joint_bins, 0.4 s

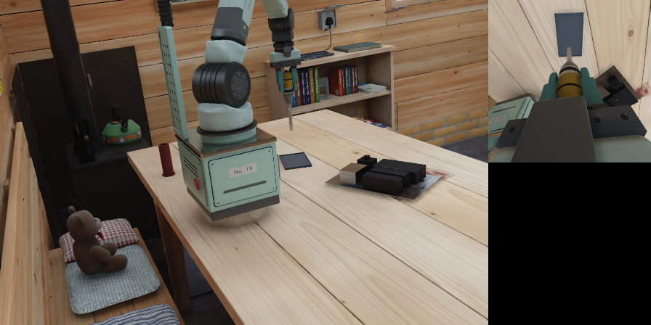R joints -32 26 13 109 -8 46 -32, 332 271 273, 1 0 -100, 99 -15 1, 36. Camera -417 -1296 622, 32 89 -33, 92 -37 -11

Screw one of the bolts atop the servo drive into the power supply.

158 129 113 131 138 123 127 0
